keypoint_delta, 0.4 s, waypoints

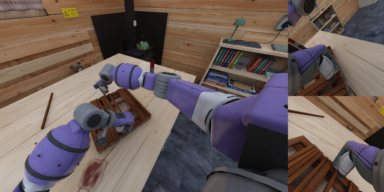R -264 451 469, 0 100 0, -77 0 63, 0, tips 21 44 80, 17 48 125, 6 44 75, -10 40 66. L -78 450 214, -1 100 0, -81 -1 -58, 0, tips 21 -44 80, 17 -49 125, 6 -44 74, -10 -40 66. Base. Head -37 45. Camera 500, 0 71 70, 100 0 0

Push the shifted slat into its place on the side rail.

R499501501t500500500i500500500m500500500 L500502500500500500500500500t500500500i500502500m500500499r500500500 B500500500
